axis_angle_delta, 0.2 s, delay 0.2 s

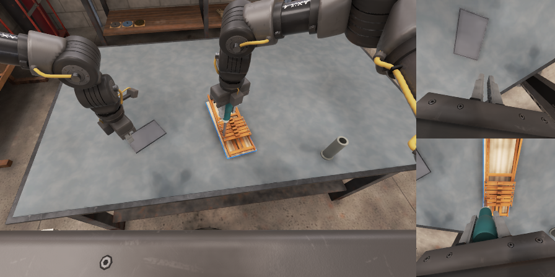R 541 -64 189, 1 1 -100, 51 -86 0, 34. L 461 263 153, 0 0 -100, -70 -71 0, 9. Base. Head 0 58. Camera 120 0 695, 53 0 -85, 0 -100 0

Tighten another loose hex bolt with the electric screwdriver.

right position: 0.0 0.0 0.1; rotation: -0.79 -0.60 -0.12 0.1; gripper: 0.0
left position: 0.0 0.0 0.0; gripper: 1.0
base: 0.0 0.0 0.0
